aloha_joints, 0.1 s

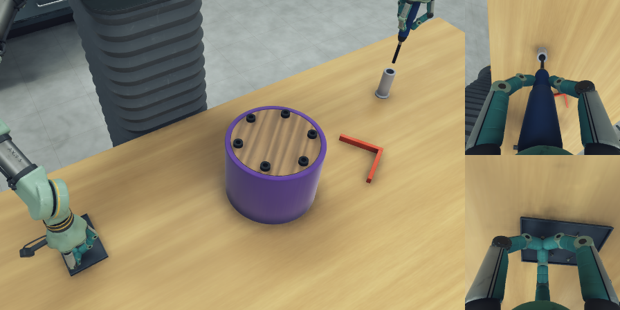R joints 62 46 -99 63 -113 64 25, 510 -405 14, 0 0 -100, -93 37 0, 0, tips 0 -7 133, 7 4 133, -7 4 133. L joints 80 71 -81 53 -126 106 -6, 445 670 273, 0 1 -100, 70 71 0, 23, tips 0 19 146, 19 -11 146, -15 -8 146. Torso joints 481. Base. Camera 1130 -340 973, -56 34 -76, 51 86 0
[1.399, 1.241, -1.421, 0.927, -2.195, 1.845, -0.111, 0.16, 0.000, 0.019, 0.146, 0.019, -0.011, 0.146, -0.015, -0.008, 0.146, 1.082, 0.799, -1.729, 1.102, -1.974, 1.121, 0.432, 0.00, 0.000, -0.007, 0.133, 0.007, 0.004, 0.133, -0.007, 0.004, 0.133, 0.481, 0.000, 0.000, 0.000]

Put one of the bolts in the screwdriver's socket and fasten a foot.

[1.402, 1.242, -1.422, 0.929, -2.197, 1.848, -0.111, 0.06, 0.001, -0.006, 0.131, -0.010, 0.014, 0.119, -0.002, 0.000, 0.139, 1.114, 0.826, -1.736, 1.156, -1.988, 1.151, 0.448, 0.00, 0.000, -0.003, 0.130, 0.003, 0.001, 0.129, -0.002, 0.001, 0.129, 0.482, 0.000, 0.000, 0.000]
